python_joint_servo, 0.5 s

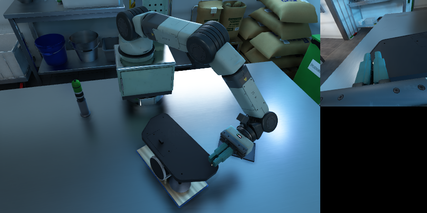R joints -29 76 17 68 -84 99 -34, 549 139 922, 39 -89 -21, -91 -40 0, 8. Camera 883 -114 1517, -70 16 -69, 20 98 2
arm.servo_j([-0.513, 1.318, 0.298, 1.189, -1.474, 1.726, -0.591])
arm.gripper.move(0.008)

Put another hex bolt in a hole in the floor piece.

arm.servo_j([-0.517, 1.332, 0.295, 1.175, -1.473, 1.724, -0.592])
arm.gripper.move(0.000)
